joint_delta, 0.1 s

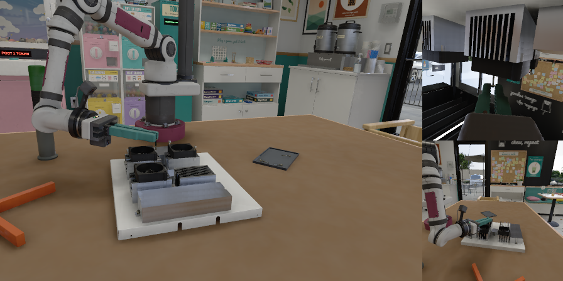R joints 56 64 99 33 111 -21, 359 -125 110, 58 81 -9, -81 58 0, 6. Camera 949 -277 298, -85 43 -30, 43 90 5

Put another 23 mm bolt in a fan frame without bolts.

R501503496498501501494
